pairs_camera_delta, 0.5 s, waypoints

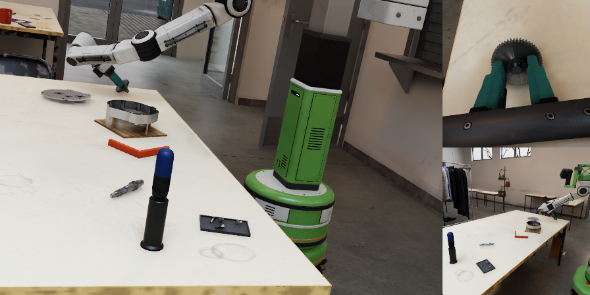R -429 -273 2586, 55 62 55, 47 31 -82, 30. Base. Camera 553, 17 -95 -27

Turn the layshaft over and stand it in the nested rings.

position x=+0 y=+0 z=+0 grip=-30 | base forward=+0 left=+0 turn_left=+0.0
